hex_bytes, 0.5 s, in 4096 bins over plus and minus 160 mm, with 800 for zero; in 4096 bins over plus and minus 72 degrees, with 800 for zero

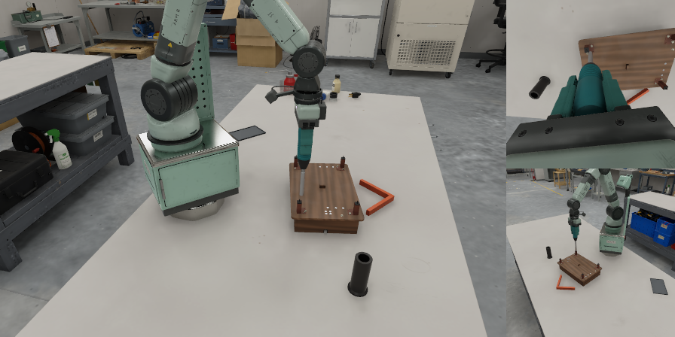R 126 420 798, 1 100 0, 0 0 100, 36. Camera 697, -1 52 85, 100 2 0

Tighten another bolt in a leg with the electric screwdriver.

82983B7F7800800800FFF
